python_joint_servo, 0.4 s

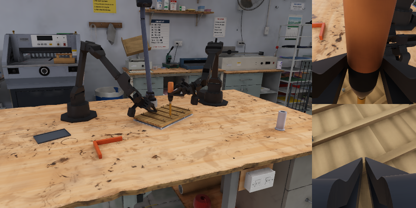R joints 55 15 123 85 30 -116, 234 -48 803, -10 73 -67, 99 13 0, 3. L joints 43 17 107 93 50 61, 323 9 926, -12 -94 -32, -99 13 -1, 30. Camera 1417 -471 1230, -90 33 -29, 34 94 1
right.servo_j([0.954, 0.257, 2.153, 1.482, 0.530, -2.027])
right.gripper.move(0.003)
left.servo_j([0.752, 0.295, 1.866, 1.630, 0.879, 1.058])
left.gripper.move(0.030)

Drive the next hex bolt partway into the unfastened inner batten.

left.servo_j([0.739, 0.324, 1.842, 1.616, 0.926, 1.049])
left.gripper.move(0.020)
